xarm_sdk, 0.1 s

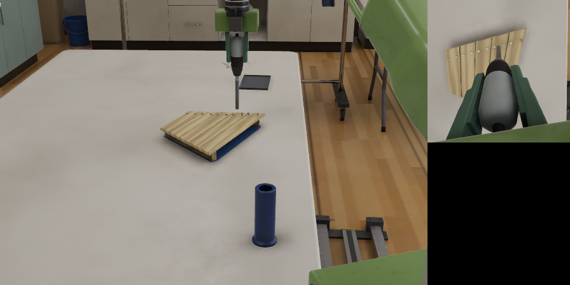R 1045 45 947, 0 0 -100, -40 -92 0, 32. Base. Camera -443 530 1381, 89 -25 -39, -28 -96 -2
arm.set_servo_cartesian([1044.5, 45.2, 946.9, -180.0, -0.1, -23.5])
arm.set_gripper_position(265)
base.move(0.0, 0.0, 0.0)

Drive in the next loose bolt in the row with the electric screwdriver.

arm.set_servo_cartesian([1043.7, 44.2, 947.2, -180.0, -0.1, -23.5])
arm.set_gripper_position(188)
base.move(0.1, -0.1, 0.0)
